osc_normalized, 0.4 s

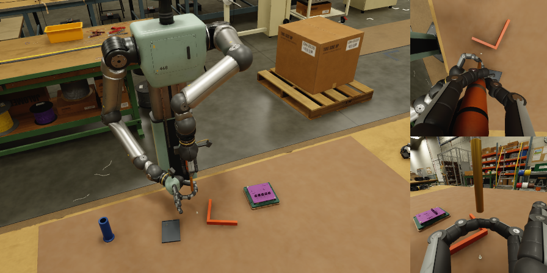R 493 -64 122, 82 57 -6, 57 -82 1, 0, tips 0 -7 129, 23 97 134, 0 4 131, -23 93 136. L 493 -72 270, -6 2 -100, 99 -14 -6, 22, tips 0 18 145, 23 9 141, 0 -21 148, -23 6 142. Base. Camera 1501 -323 1190, -77 25 -59, 34 94 -5

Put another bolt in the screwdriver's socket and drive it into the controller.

[0.000, 0.000, 0.000, 0.000, 0.000, 0.000, 1.00, 0.000, 0.000, 0.000, 0.000, 0.000, 0.000, 0.000, 0.000, 0.000, 0.000, 0.000, 0.000, 0.000, 0.000, 0.000, 0.000, 0.000, 0.000, 0.89, 0.000, -0.008, -0.004, 0.000, 0.000, 0.000, 0.000, 0.000, 0.000, 0.000, 0.002, 0.001, 0.000, 0.000, 0.000]
